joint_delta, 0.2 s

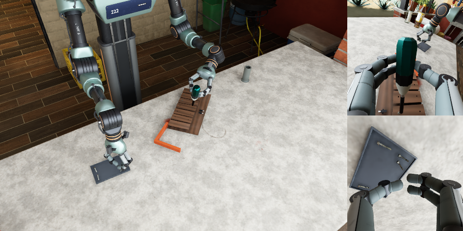R joints 27 9 63 3 -79 -35, 602 -339 45, 19 -10 -98, 84 53 11, 6, tips 0 -12 129, 12 11 130, -12 11 131. L joints -1 13 97 79 -64 29, 515 110 180, 44 -84 -32, -82 -52 23, 27, tips 0 23 145, 12 -21 147, -12 -22 146. Torso joints 781. Base. Camera 1252 -496 964, -59 39 -70, 55 84 0

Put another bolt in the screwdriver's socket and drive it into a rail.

R514493463487503600501t500500500i500500500m500500500 L500500501500500501485t500472487i500522492m500522491 B500500500
